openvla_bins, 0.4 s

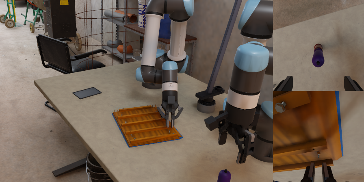R 160 150 1412, -2 98 -20, 100 3 4, 14. L 267 165 832, -4 90 43, -30 -42 86, 84. Camera 1547, 4 -90 -43

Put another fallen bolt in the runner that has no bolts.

129 138 133 126 128 128 40 128 128 128 128 128 128 252
